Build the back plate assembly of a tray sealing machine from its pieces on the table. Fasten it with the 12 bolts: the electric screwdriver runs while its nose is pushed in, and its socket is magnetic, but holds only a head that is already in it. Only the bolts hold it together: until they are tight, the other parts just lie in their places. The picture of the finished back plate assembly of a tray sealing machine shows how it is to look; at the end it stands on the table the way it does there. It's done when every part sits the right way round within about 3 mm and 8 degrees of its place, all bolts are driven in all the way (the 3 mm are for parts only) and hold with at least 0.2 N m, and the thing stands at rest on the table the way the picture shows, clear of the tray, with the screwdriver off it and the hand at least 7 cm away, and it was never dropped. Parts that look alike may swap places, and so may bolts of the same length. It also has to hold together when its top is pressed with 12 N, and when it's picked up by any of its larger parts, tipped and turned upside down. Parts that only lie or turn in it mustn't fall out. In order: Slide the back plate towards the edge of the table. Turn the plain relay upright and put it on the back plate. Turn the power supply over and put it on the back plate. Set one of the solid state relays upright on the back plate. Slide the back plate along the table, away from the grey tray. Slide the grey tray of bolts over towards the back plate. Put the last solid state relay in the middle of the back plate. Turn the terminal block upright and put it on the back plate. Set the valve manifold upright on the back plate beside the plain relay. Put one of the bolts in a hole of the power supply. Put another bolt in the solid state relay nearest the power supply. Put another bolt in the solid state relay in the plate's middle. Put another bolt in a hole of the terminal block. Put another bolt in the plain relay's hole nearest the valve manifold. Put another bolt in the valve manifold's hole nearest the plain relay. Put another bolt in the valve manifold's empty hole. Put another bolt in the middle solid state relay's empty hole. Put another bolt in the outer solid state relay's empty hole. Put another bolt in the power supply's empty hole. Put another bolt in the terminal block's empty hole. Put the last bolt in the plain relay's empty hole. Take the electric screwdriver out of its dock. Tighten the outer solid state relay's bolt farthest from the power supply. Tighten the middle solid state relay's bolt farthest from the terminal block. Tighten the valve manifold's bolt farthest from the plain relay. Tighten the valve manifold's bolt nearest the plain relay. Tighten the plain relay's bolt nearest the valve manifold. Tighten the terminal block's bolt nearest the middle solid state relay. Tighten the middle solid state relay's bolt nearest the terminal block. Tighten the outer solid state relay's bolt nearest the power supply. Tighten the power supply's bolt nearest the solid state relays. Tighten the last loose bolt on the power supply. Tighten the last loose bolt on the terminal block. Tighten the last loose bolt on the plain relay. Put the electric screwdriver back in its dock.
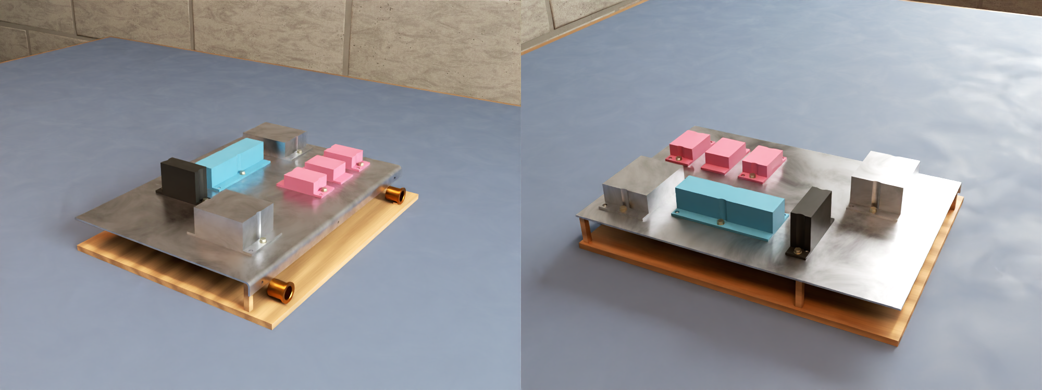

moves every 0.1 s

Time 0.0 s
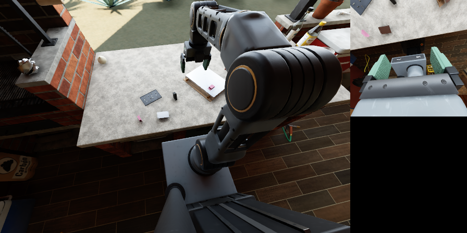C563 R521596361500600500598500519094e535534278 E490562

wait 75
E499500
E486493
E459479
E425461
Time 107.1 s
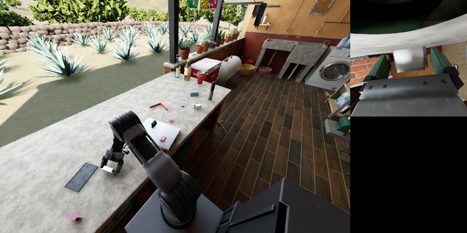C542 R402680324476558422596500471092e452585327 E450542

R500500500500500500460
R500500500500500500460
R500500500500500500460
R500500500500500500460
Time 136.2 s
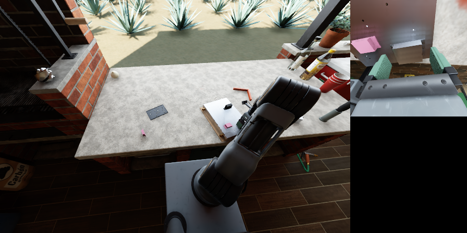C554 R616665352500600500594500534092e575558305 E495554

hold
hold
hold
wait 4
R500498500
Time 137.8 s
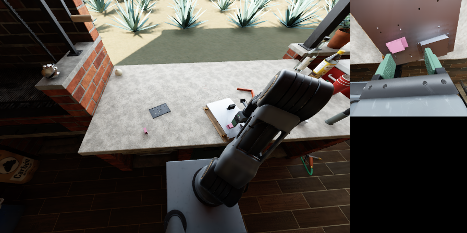C554 R599659350499600507599500517070e566550298 E496554

R455497498505510501500
R455497498504510501500
R455498499504510501500
R456498499504510501500
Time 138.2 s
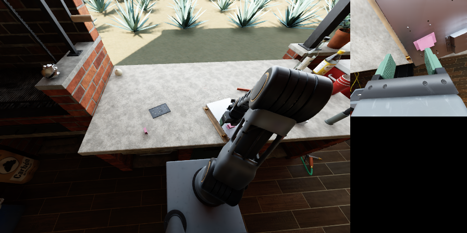C554 R580658349500599514600500502070e556544294 E496554

R457498499505510501500
R457497499505510500500
R457497499504510500500
R456497499504509500500
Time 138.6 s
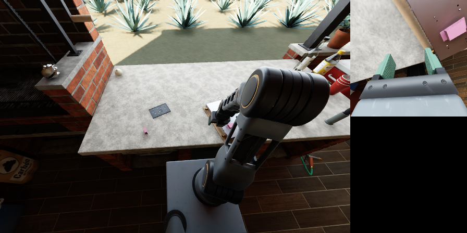C554 R561657348503598520599500486070e547541289 E496554

R456498498504509500500
R457498498505510500500
R458498499505510499500
R458498499504510499500
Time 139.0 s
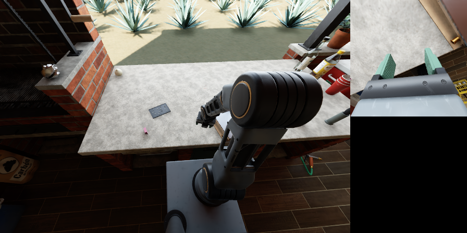C554 R542656347508596526596499471070e540539285 E496554

R457499499504510499500
R457501499504510499500
R457502499504509499500
R458502499504510499500
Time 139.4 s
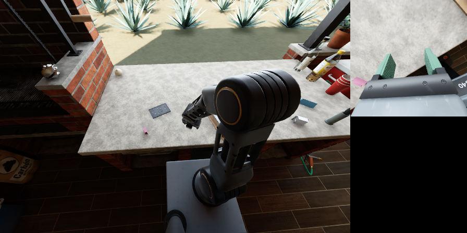C554 R524656346515594530591500458070e533540285 E496554

R458503499504510498500
R457504499504510498500
R457504499504510498500
R457503499503510498500
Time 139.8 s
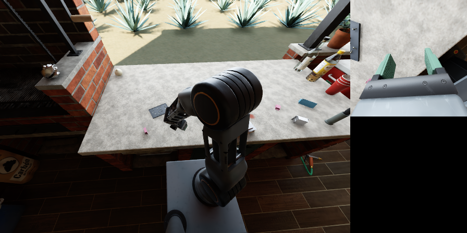C554 R505657345523591533583499444070e523542288 E496554

R457503499503510498500
R457504498503510498500
R457505498504510498500
R457504498504510498500
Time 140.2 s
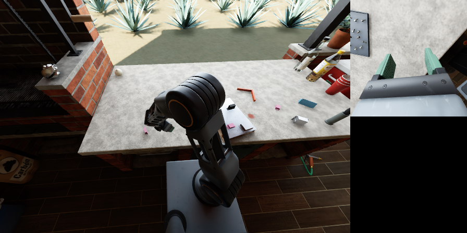C554 R486659344532589534573500432070e511548291 E496554

R456504498503510497500
R456504498502510497500
R457504498503510497500
R458504498503510497500
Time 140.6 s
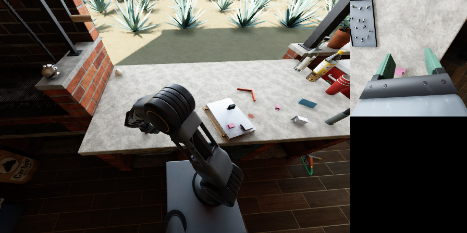C554 R467661343541585532561500421070e497556293 E496554

R459504498502509497500
R460504498502509497500
R461504498503509497500
R466506498502508497500
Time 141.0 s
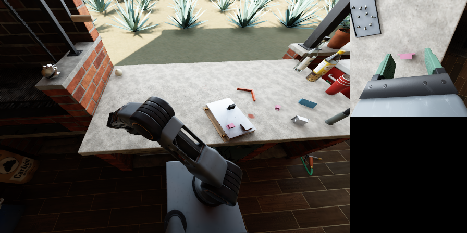C554 R450662342550582528550500413070e485569295 E496554

R474508498501506498500
R484508499501504499500
R492506500
R497504500
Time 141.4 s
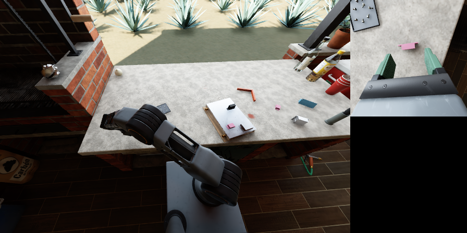C554 R443665341553581527545500411070e479577295 E496554

R500502500500500500500
hold
hold
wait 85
R500501500
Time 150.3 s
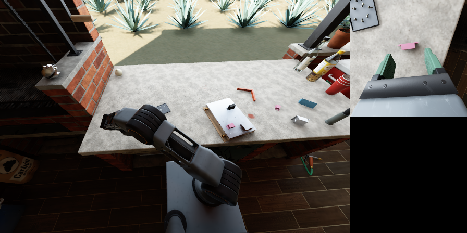C554 R443666341553581527545500411070e479578295 E496554

R500503501500501500500
R501507501
R503510502
R504513502500501500500
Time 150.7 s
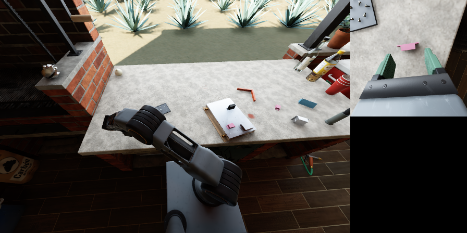C554 R444669342553581526544500410070e478579296 E496554

R505516503
R506516503
R506513502
R504509502
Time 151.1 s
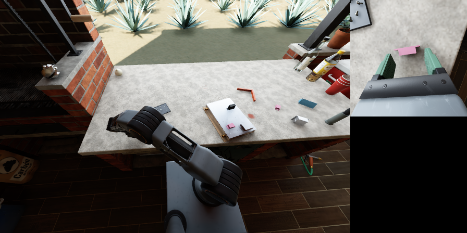C554 R446676343553581526544500410070e478582298 E496554

R502506502
R501503501
R501501500500500500460
R500500500500500500460
R500500500500500500460
hold
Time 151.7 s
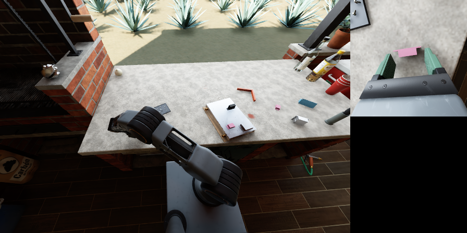C554 R447677343553581526544500410070e477583298 E496554

hold
hold
hold
R500500500500500500460
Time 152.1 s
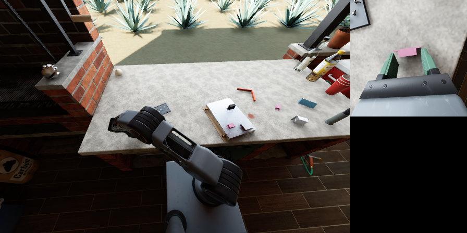C554 R447677343553581526544500410056e477583298 E496554

R500500500500500500460
R500500500500500500460
R500499500500500500463
hold
hold
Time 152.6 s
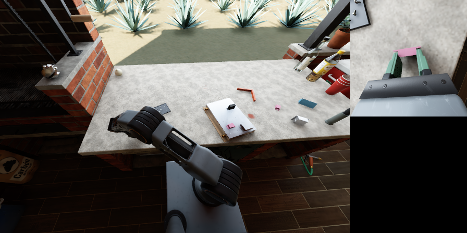C554 R447677343553581526544500410036e477583298 E496554

R500499500500500501500
R500497500499499503500
R501495500497498507500
R501494500494497511500
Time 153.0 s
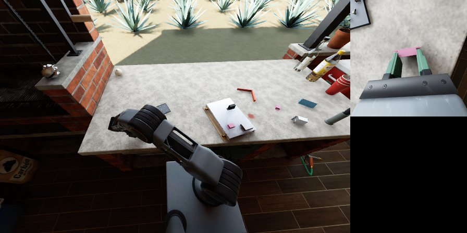C554 R447676343549584525545500411036e479580298 E496554

R501494500491496516500
R501495499489495521500
R501496500487495523500
R501496501486494524500
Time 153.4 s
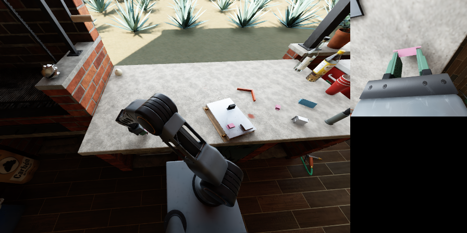C554 R447674343526596515550500414036e488569300 E496554

R502497501485494524500
R503498500484494523500
R502498501484494522500
R502499501484494522500
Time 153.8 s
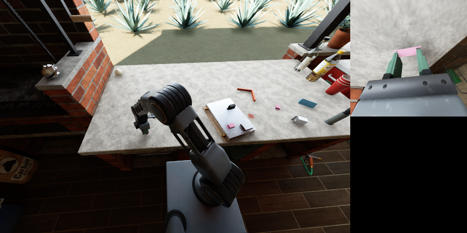C554 R448673343487599490559499419036e497564306 E496554

R502498501483494523500
R502498501482494523500
R502499502482494522500
R502500502482494521500
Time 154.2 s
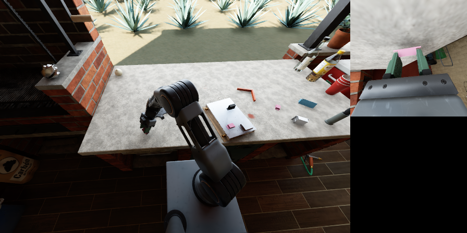C554 R449672344461586467565500424036e503569315 E496554

R502502501483494519500
R502503501485495516500
R501505501489496511500
R501507501493498506500
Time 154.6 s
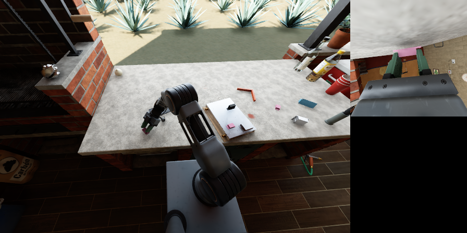C554 R449673345445561444571500430036e505579324 E496554

R501508500
R500506500499500501500
hold
hold
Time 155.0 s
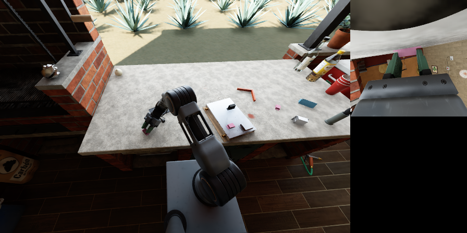C554 R450675345443558442572500430036e505582326 E496554

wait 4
R500500500500500500534
hold
hold
hold
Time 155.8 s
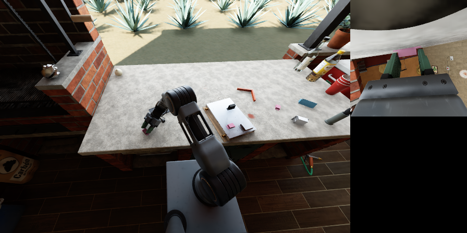C554 R450675345443558442572500430042e505582326 E496554

hold
hold
hold
hold
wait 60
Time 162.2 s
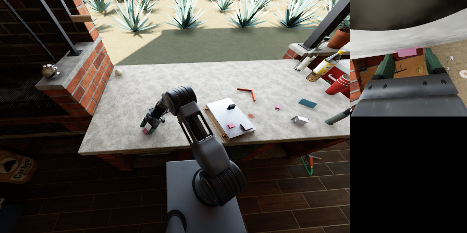C554 R450675345443558442572500430070e505582326 E496554

R500499500501500499500
R500499500502500498480
R500498499504500496500
R500499499507500493500
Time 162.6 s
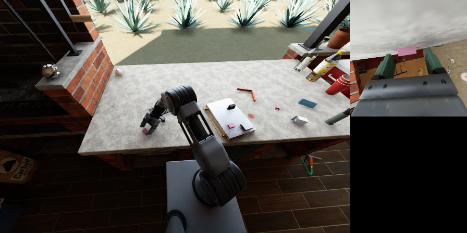C554 R449675345446564445572500430070e505580324 E496554

R500500500511500489500
R500501500515499485500
R500502499517499483500
R500503499518500482500
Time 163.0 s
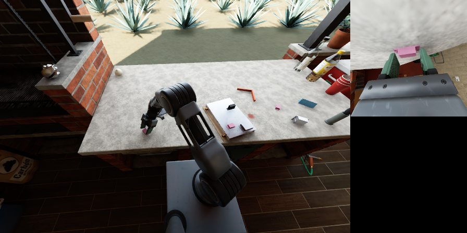C554 R449676344461582458572499431050e502573318 E496554

R500503500519500482500
R500502501519500482500
R500503500517500483500
R500503500516500484500
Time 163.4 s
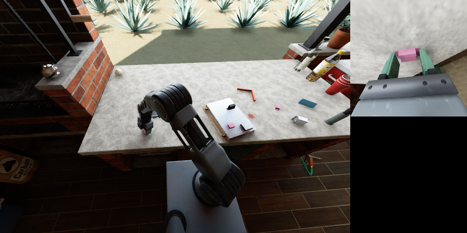C554 R450677345484597483572500430050e497568310 E496554

R499504501514500487500
R500504501510500490500
R501505500506500494500
R500504500503500497500
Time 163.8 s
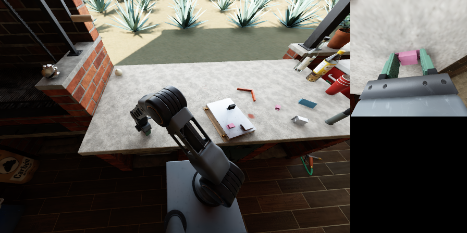C554 R450679345499600499572500430050e493568306 E496554

hold
R500501500500500500460
R501500500500500500460
R501500500500500500460
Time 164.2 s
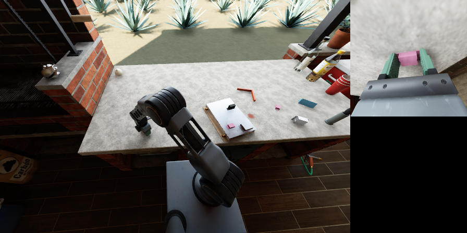C554 R449679345500600500572500431046e493568306 E496554

R500500500
R500500500500500500460
hold
hold
R500498500
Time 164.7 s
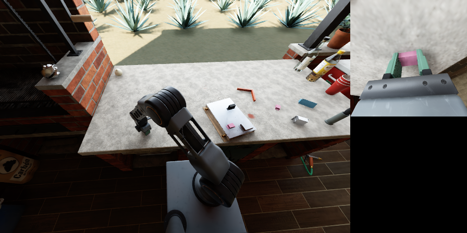C554 R449679345500600500572500431037e493568306 E496554

R501496500
R507493500500498500500
R514490500500497500500
R524488499500495500500
